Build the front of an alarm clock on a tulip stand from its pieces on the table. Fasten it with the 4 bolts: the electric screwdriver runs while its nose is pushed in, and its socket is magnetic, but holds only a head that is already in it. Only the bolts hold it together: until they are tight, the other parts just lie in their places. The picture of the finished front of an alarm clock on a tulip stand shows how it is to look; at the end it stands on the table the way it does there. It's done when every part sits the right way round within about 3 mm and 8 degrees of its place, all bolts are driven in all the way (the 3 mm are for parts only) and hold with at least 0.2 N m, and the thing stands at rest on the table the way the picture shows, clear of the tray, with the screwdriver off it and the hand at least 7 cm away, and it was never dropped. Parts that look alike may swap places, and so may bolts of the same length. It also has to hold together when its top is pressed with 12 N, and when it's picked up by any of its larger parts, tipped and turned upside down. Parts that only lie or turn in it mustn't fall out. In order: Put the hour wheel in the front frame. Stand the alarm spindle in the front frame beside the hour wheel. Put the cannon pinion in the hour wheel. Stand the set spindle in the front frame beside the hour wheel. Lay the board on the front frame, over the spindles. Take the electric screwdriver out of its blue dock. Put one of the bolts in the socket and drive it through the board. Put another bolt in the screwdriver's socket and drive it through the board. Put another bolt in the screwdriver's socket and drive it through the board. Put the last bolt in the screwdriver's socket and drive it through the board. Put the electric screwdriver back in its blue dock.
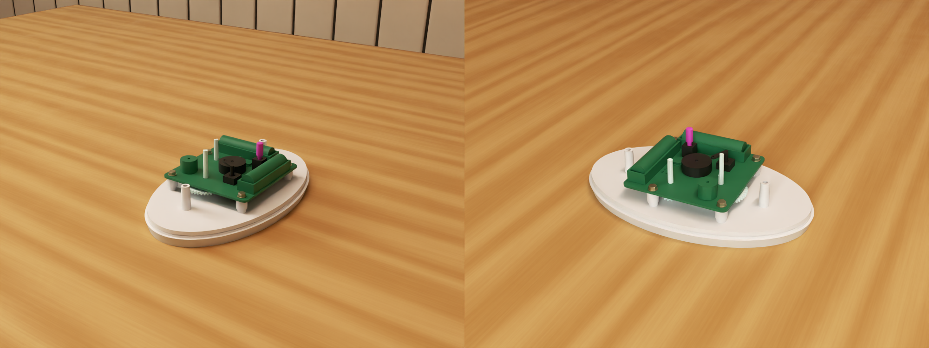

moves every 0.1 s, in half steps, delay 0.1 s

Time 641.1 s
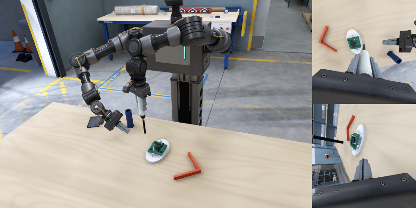C531 R454699506579548462439567457002e382624579 L475652492501600500436500577030e534562488

R558488457415464512500
R557488459419470511500
R555490460426476509500
R550492467444484508500
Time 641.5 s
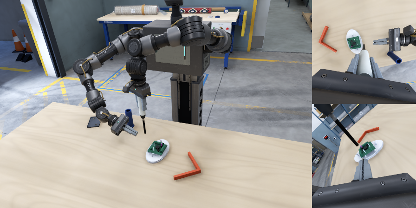C531 R466697497586532459451523416002e389632571 L475652492501600500436500577030e534562488

R545494472464490505500e527518466
R535498482482496502500
R522498489492498502500
R509498496498500500500
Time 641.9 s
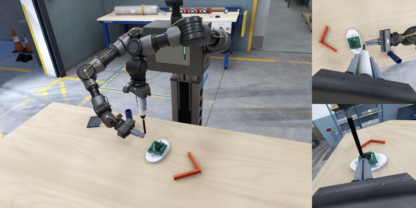C531 R475696492588525458457501410002e393635566 L475652492501600500436500577030e534563488

hold
hold
hold
hold
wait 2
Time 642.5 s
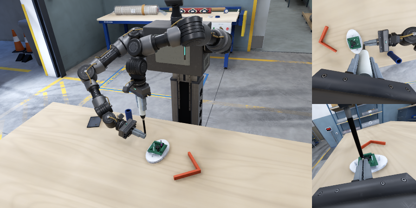C531 R475696491587525458457501410002e393635566 L475652492501600500436500577030e534563488

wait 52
L500500500
L500502500
L500504500
L500504500
L500504500
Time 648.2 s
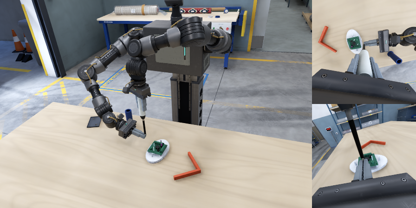C531 R475696491587525458457501410002e393635566 L475653492501600500436500577030e534563488

hold
L502502502
hold
hold
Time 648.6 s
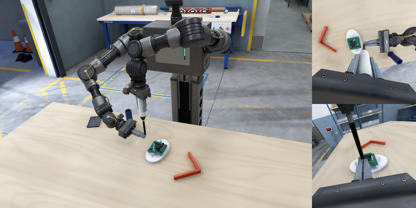C531 R475696491587525458457501410002e393635566 L475654492501600500436500577030e534564487

L500498500
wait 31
L500502500
L500508500
R502498500 L500510502
